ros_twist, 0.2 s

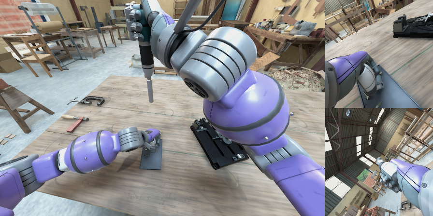R 439 161 511, 0 99 14, 99 -2 13, 0, tips 54 100 78, 22 35 61, 5 32 59, -12 29 55. L 455 91 0, -3 -20 -98, -99 16 0, 2, tips 17 -35 106, 18 -60 108, 7 -44 75, -10 -40 66. Base. Head 10 42. Camera 182 15 514, 73 13 -67, 18 -98 0

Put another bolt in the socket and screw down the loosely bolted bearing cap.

right_twist: {linear: {x: 0.000, y: 0.000, z: 0.000}, angular: {x: 0.00, y: 0.00, z: 0.00}}
right_gripper: {position: 0.000}
right_thumb: {thumb_x: 0.000, thumb_y: 0.000, thumb_z: 0.000}
right_index: {index_x: 0.000, index_y: 0.000, index_z: 0.000}
right_middle: {middle_x: 0.000, middle_y: 0.000, middle_z: 0.000}
right_ring: {ring_x: 0.000, ring_y: 0.000, ring_z: 0.000}
left_twist: {linear: {x: 0.001, y: 0.000, z: -0.004}, angular: {x: 0.00, y: 0.00, z: 0.00}}
left_gripper: {position: 0.003}
left_thumb: {thumb_x: 0.000, thumb_y: 0.000, thumb_z: 0.000}
left_index: {index_x: 0.000, index_y: 0.000, index_z: 0.000}
left_middle: {middle_x: 0.000, middle_y: 0.000, middle_z: 0.000}
left_ring: {ring_x: 0.000, ring_y: 0.000, ring_z: 0.000}
cmd_vel: {linear: {x: 0.000, y: 0.000}, angular: {z: 0.00}}
head: {pan: 0.00, tilt: 0.00}
